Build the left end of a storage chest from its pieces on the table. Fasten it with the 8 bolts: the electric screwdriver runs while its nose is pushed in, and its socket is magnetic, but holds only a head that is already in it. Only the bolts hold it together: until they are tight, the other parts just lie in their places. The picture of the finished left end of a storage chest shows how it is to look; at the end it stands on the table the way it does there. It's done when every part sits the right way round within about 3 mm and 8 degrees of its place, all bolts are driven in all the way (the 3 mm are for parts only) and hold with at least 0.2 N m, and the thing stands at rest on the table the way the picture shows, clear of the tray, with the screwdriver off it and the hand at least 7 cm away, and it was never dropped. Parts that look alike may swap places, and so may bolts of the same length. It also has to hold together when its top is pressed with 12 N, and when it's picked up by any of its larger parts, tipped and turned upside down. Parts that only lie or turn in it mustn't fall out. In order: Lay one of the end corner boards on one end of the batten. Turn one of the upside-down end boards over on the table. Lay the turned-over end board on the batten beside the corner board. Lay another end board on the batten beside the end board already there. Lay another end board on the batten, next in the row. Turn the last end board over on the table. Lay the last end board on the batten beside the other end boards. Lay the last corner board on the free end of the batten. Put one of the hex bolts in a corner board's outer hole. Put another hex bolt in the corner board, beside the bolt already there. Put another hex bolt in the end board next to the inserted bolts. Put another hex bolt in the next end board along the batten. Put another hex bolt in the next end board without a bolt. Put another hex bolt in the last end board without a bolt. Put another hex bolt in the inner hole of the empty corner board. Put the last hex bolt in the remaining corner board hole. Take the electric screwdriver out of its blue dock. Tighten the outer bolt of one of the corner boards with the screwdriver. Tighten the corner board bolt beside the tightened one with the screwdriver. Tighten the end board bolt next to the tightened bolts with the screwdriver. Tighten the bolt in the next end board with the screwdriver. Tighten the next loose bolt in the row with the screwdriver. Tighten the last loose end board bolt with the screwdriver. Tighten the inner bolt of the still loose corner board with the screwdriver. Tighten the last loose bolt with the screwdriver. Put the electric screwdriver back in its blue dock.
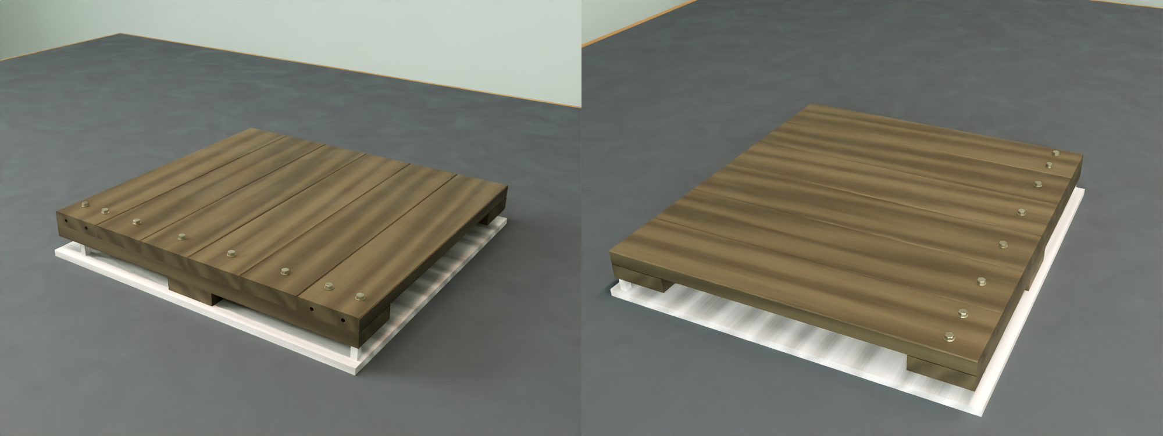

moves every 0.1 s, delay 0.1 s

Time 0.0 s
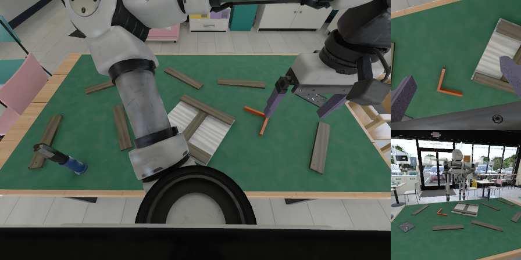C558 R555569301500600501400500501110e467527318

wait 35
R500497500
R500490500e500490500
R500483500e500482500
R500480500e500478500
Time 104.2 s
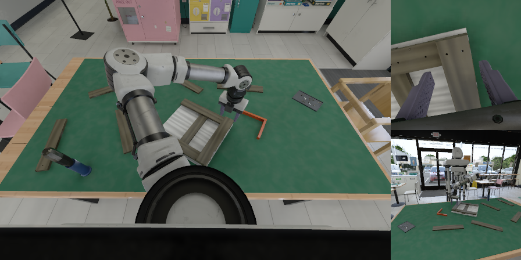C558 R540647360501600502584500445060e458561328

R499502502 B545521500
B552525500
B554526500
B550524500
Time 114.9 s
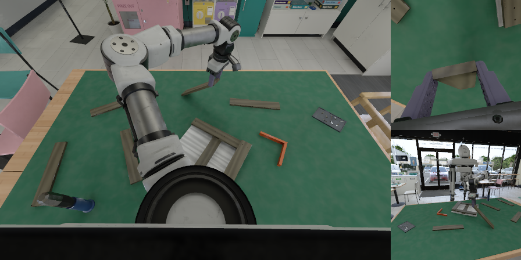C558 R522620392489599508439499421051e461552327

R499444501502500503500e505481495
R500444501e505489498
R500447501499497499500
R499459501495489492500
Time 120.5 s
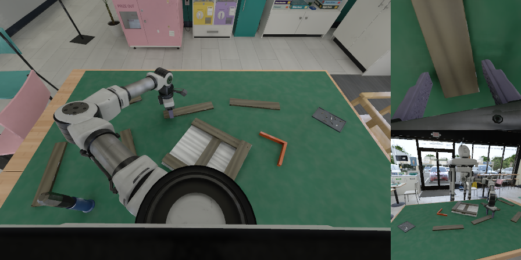C558 R468665383499600499525500403066e429580305

R552500514
R553500514
R553500514
R553500513
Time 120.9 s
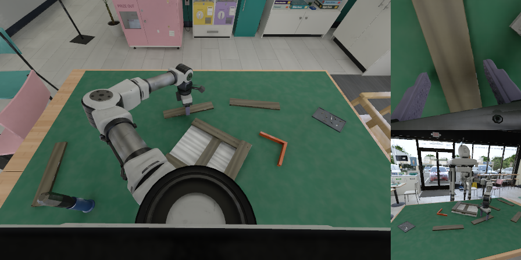C558 R490665388499600499525499403070e440581317

R550499512
R545499511
R536500509
R524500507
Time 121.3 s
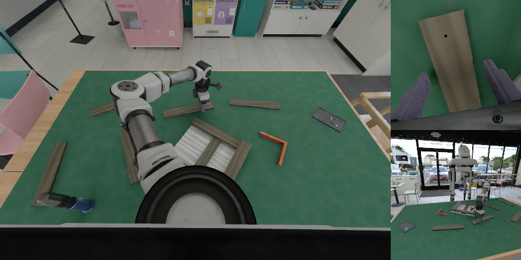C558 R510665393499600499525499403070e454582327

R513500504
hold
hold
hold
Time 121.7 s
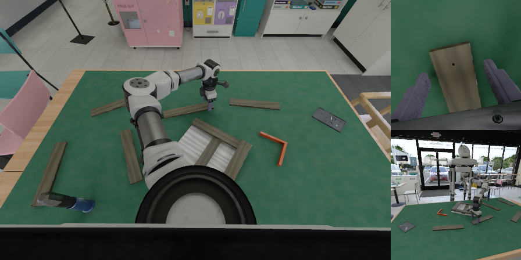C558 R517665395499600499525499403070e459583330

R500500500
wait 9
R500500500500500500493
R499502500
R499506500500500500492
R498509500
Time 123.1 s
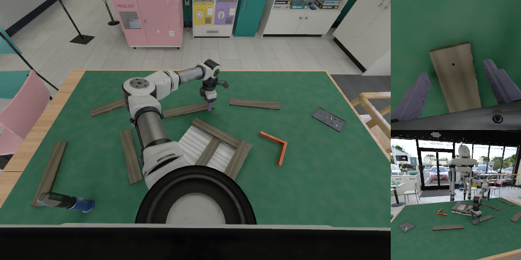C558 R517665395499600499525500403066e459583330

R499510500
R500507500
hold
hold
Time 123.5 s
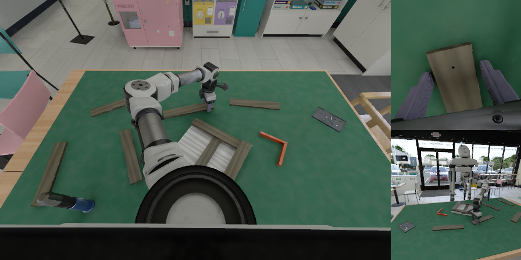C558 R517669395499600499525500403062e459584330

R500500500500500500460
R500500500500500500460
R500500500500500500460
hold
R500500500500500500460
R500500500500500500490
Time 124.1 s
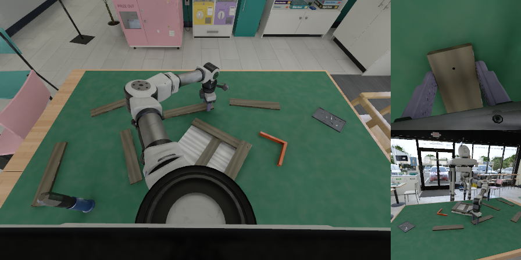C558 R517669395499600499525500403051e459585330

R500500500500500500490
R500500500500500500490
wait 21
R500496500
R499490500
R499479500
R500468500
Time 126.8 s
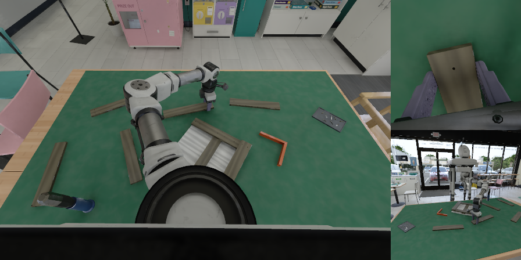C558 R517667395499600500525500403051e459584329

R502459495500498500500
R505454486500495500500
R511463473500490500500
R517479460499485500500
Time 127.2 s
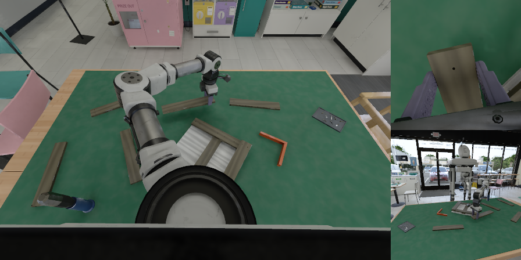C558 R517652393500600500528500404051e456575328

R519493451499482500500
R519499449499481500500
R518500448500480500500
R519501448500480500500e494498495
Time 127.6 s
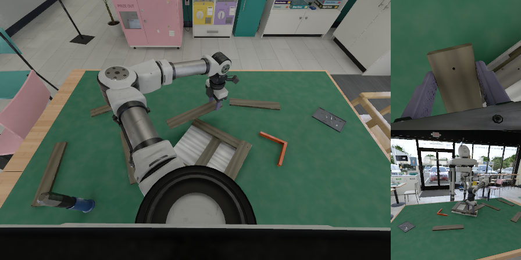C558 R524647375500600500550500413051e450570325

R519501448499481500500
R520501449499481500500
R519500450499481500500
R519501451499482500500
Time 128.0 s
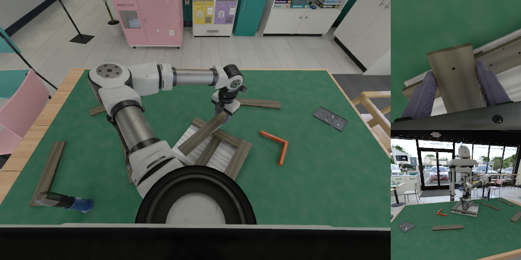C558 R532645354501600500572500430051e448566323

R516503458500485500500
R513507467500488500500
R508514479499492500500
R504521490e505516505
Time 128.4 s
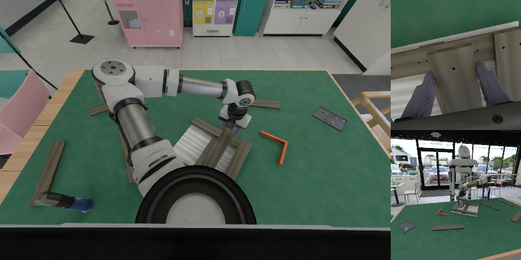C558 R538647337501600501585500448051e451566325

R502522497
R501518499
R500511499
R500504500
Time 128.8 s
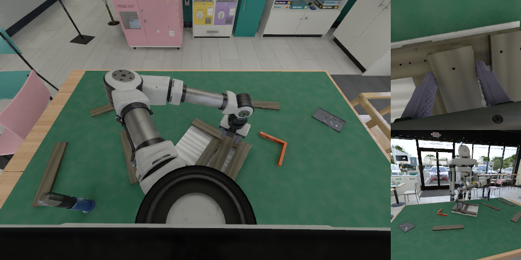C558 R540657334501600500587499450051e452573326

hold
hold
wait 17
R501501499
R503503498
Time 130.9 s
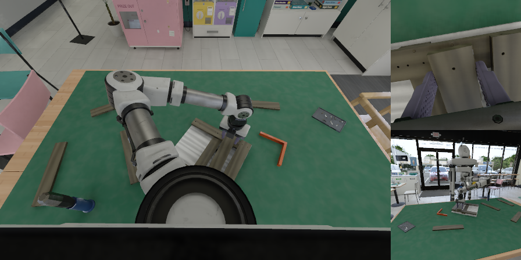C558 R540658334501600500587499450051e452574326

R504505498
R504504498
R502504499500499500500
R501504499
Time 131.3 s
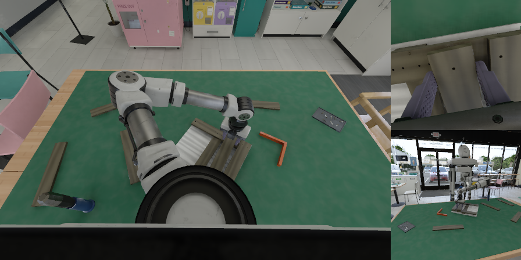C558 R541659334501600500587499450051e454575327

R500504499
R500503500
R500502500
R500501500
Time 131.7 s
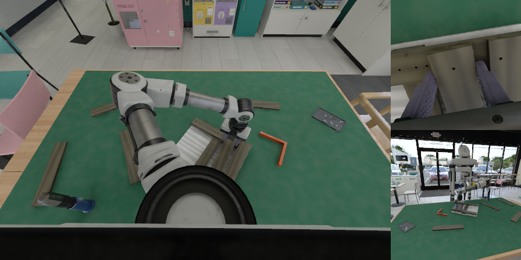C558 R541661334501600500587499451051e454576327

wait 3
R500500500501500499514
R500500500501500499505
hold
R500501500501500500500
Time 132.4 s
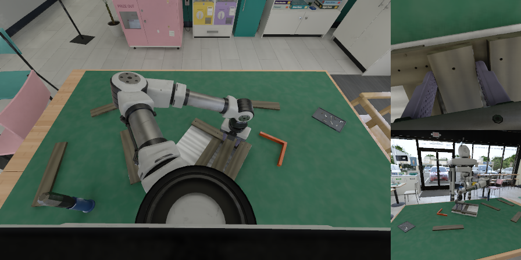C558 R541661334501600500587499451051e454576327

hold
hold
hold
hold
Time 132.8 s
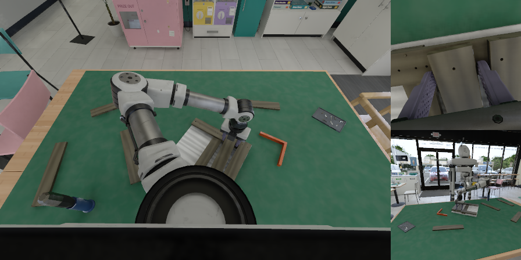C558 R541661333501600501587500451056e454576327

R500499500499500498500
R500498501497500495500
R501496502495501492500
R502495502493501490500
R503495500494502491500
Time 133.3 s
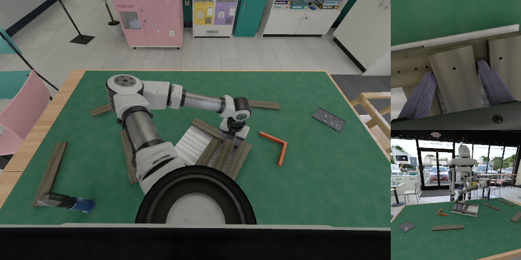C558 R541661334507600497587493451056e451577325

R504497498496502494500
R505499496499503498500
R506500495
R506500495500502500500
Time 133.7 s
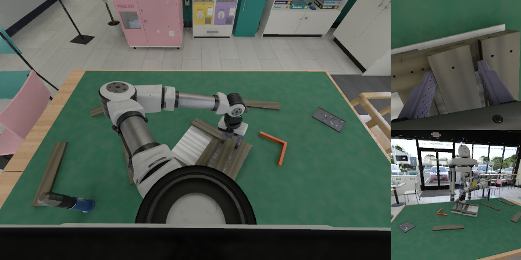C558 R543659333515598491584482449056e447580323

R505501497500502500500
R504501498
R503500498500501500500
R502500498
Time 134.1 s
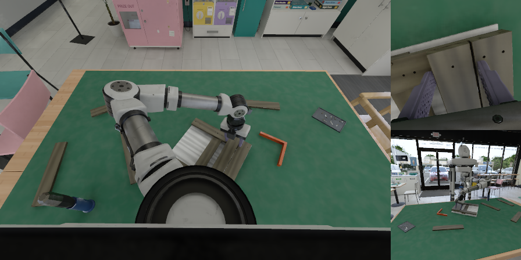C558 R545659332515598491583482447056e449580324

hold
R500500500
R499500501
R498500501
hold
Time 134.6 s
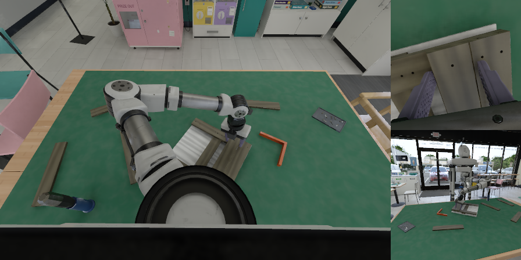C558 R545659331515598490582482446056e449580324

hold
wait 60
R500499500
R500496500501500502500
R500491501503500505500
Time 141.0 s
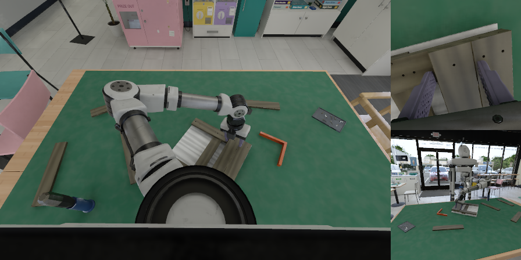C558 R545659332515598490582482446056e449580324

R501483502506499509500
R501478507507495511500
R503483519505485509500
R505491532502475505504
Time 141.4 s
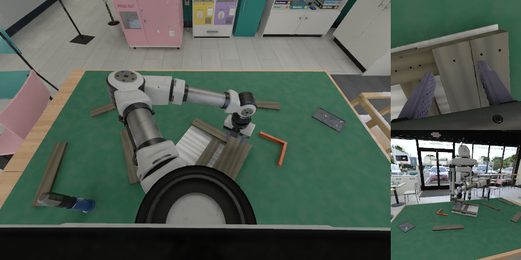C558 R545653333504600497585495448056e455573327

R506497539500469502500
R506499540500468500507
R507500540500467500500
R507500540500468500500
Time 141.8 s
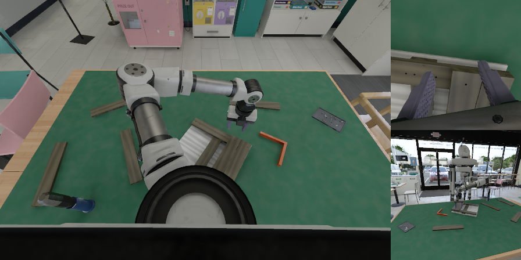C558 R547651347500600499599500484063e460571330

R507500540500468500503
R507500540500468500506
R507500539501468500500
R507500539501468500503
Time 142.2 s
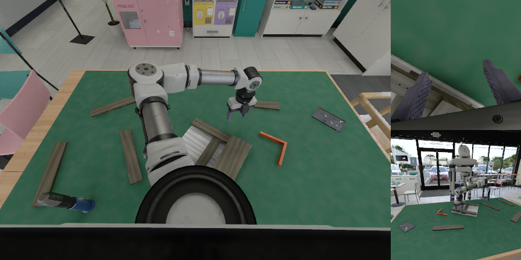C558 R550651363501600499595500530069e467573333

R506500540501468500500
R506501541500468500500
R506501540500468500500
R506501540500468500500
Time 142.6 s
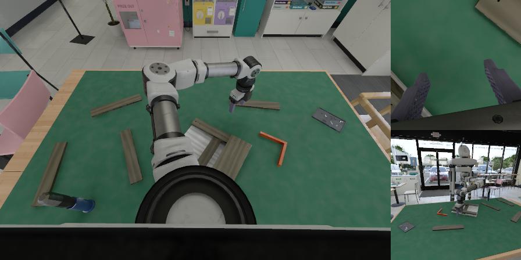C558 R552651380501600499572500569072e475575336

R506500540501468500500
R506500539501469500500
R506502534501473500500
R505507527501478500500
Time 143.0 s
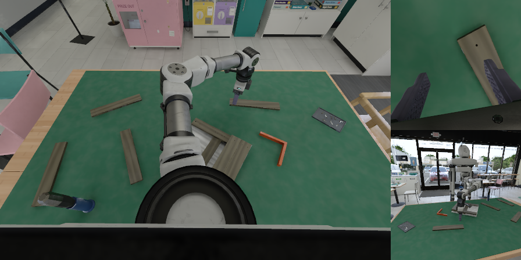C558 R555651396501600499535500594072e487577339

R504516516501487500500
R502522507501494500500
R501521502
R499515501
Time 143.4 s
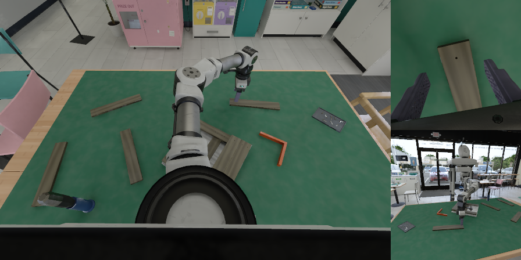C558 R556657403501600500514500599072e495581339

R500507501
hold
R500500500
hold
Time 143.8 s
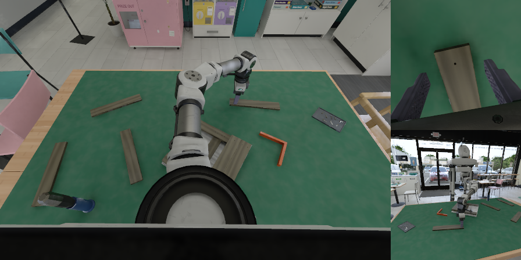C558 R556661404501600500513499599072e496583339

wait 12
R501501500500500500495
R503505499
R505510499500500500491
R506515499
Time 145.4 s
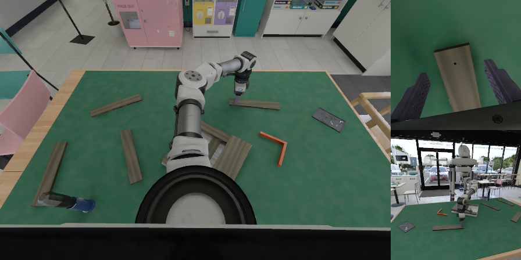C558 R557661403501600501514499599072e496583339

R505516500
R503515500
R501513500
hold
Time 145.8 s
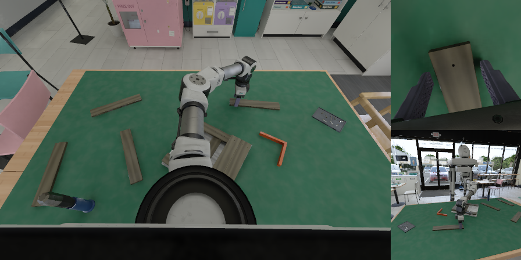C558 R558667403501600500514499599063e499587339

hold
R500500500
R500500500500500500460
R500500500500500500460
R500500500500500500460
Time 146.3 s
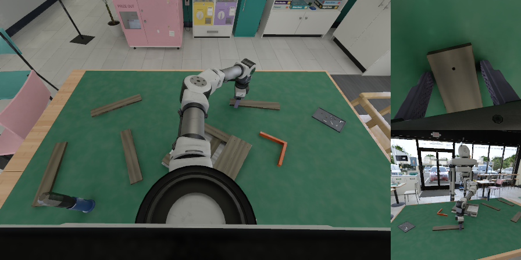C558 R559669403501600501514499599063e499588339

R500500500500500500460
R500500500500500500490
R500500500500500500490
R500500500500500500490
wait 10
R500496500
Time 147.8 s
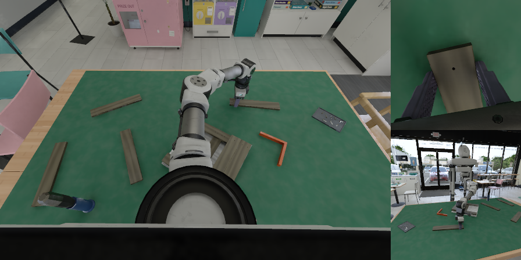C558 R559669403501600500514500599051e499588339

R500491500
R500479500
R500467500
R500459500
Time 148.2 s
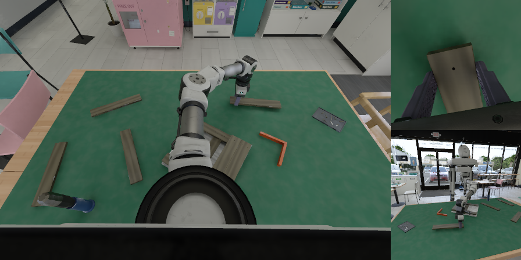C558 R559664403501600501514499599051e499586339

R499457500
R500464500
R501475500
R501487500
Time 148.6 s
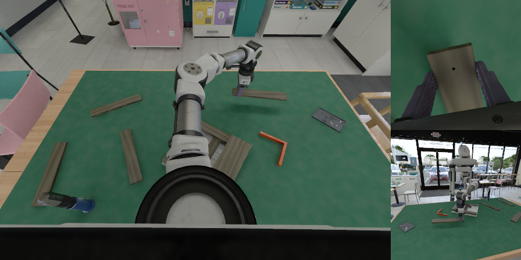C558 R558648403501600501514499599051e496577339

R501494500
R500498500
hold
hold
hold
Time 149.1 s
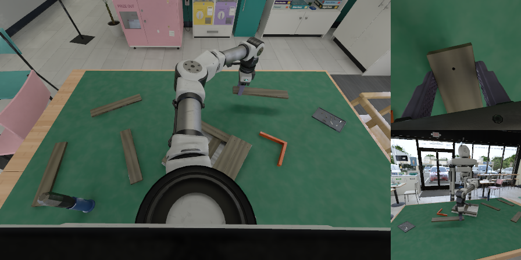C558 R558646403501600500514499599051e496575339

B500503500
B500507500
B500512500
B500517500
B500522500
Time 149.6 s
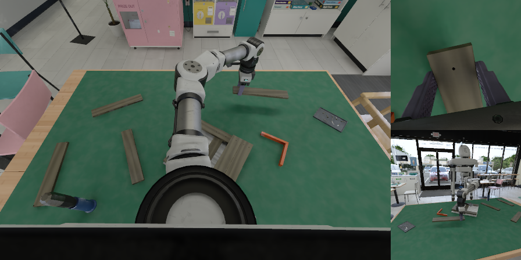C558 R558646403501600500514499599051e496575339

B500527500
B500531500
B500534500
B500537500
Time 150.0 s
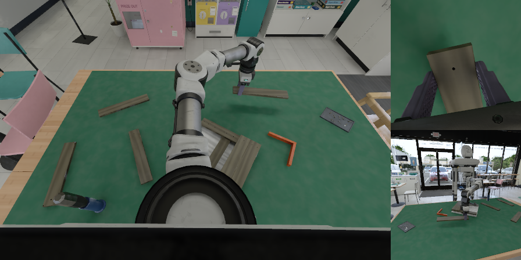C558 R558646403501600500514499599051e496575339

B500540500
B500543500
B500545500
B500546500
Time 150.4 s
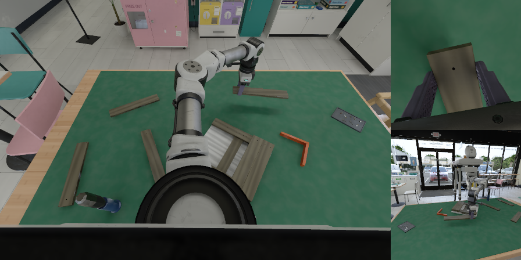C558 R558646403501600500514499599051e496575339

B500546500
B500546501
B500546501
B500545500
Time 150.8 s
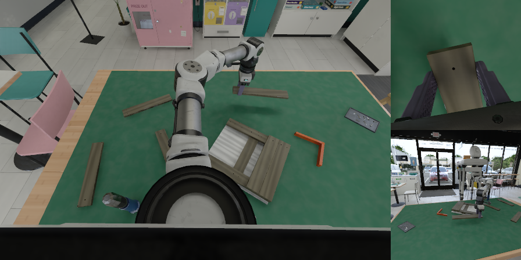C558 R558646403501600500514499599051e496575339

B500543500
B500541500
B500539500
B500536500
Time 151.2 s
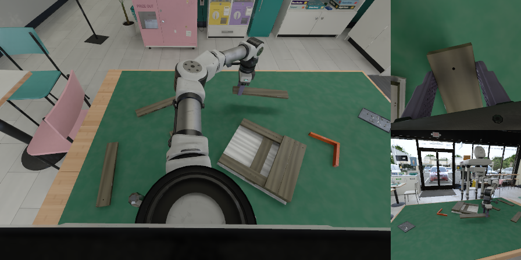C558 R558646403501600500514499599051e496575339

B500532500
B500528500
B500524500
B500519500
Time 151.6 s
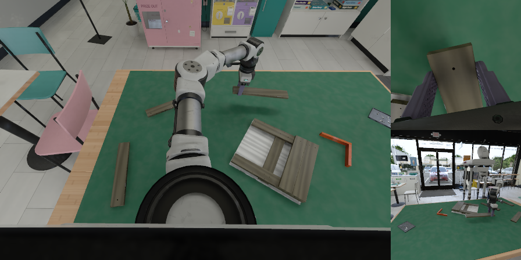C558 R559646403501600500514499599051e496575339

B500514500
B500509500
B500505500
hold
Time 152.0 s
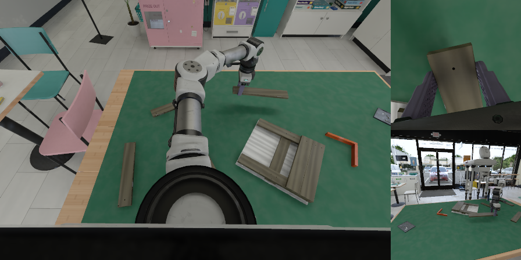C558 R559646403501600500514499599051e496575339

hold
hold
hold
hold
